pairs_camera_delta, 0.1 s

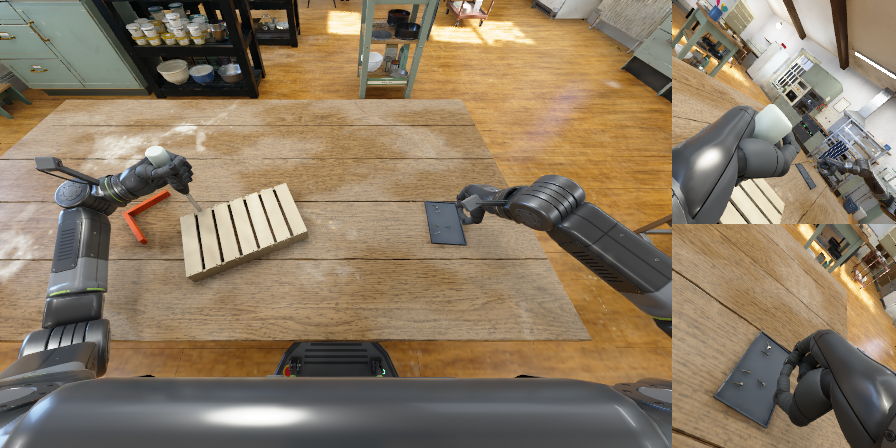R 327 -19 587, 0 53 85, 1 -85 53, 0, tips 19 42 106, 20 52 107, 7 45 63, -10 43 56, -22 41 51. L -313 -109 480, 97 22 -13, -26 89 -38, 0, tips 35 -63 103, 20 -36 70, 5 -35 70, -9 -31 65, -22 -29 64. Base. Head 0 53. Camera 1322, 0 -53 -85

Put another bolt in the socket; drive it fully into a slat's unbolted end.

R: position x=+0 y=+0 z=+0 thumb thumb_x=+0 thumb_y=+5 thumb_z=-4 index index_x=+1 index_y=-4 index_z=-2 middle middle_x=+0 middle_y=+0 middle_z=+0 ring ring_x=+0 ring_y=+0 ring_z=+0 little little_x=+1 little_y=+0 little_z=+1 | L: position x=+21 y=+10 z=+9 rotation rx=+1.2 ry=-6.4 rz=+4.1 thumb thumb_x=-1 thumb_y=-2 thumb_z=-1 index index_x=+1 index_y=-9 index_z=-14 middle middle_x=+0 middle_y=-12 middle_z=-11 ring ring_x=-2 ring_y=-13 ring_z=-12 little little_x=-1 little_y=-12 little_z=-17 | base forward=+0 left=+0 turn_left=+0.0
